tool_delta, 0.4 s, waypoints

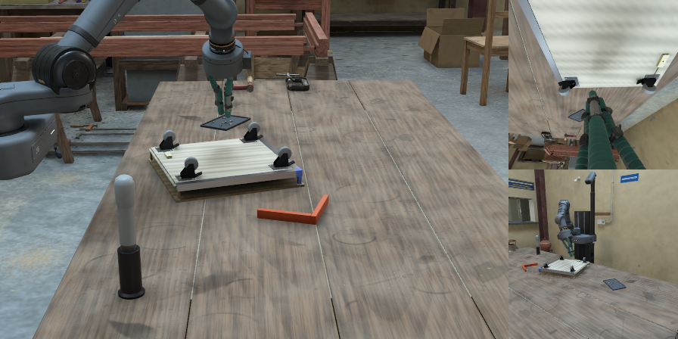R -78 507 1926, 1 91 42, -55 35 -76, 9. Base. Camera 649, 0 33 94, 100 1 0

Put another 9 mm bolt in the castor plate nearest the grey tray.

R505488501515496437499 B500500500
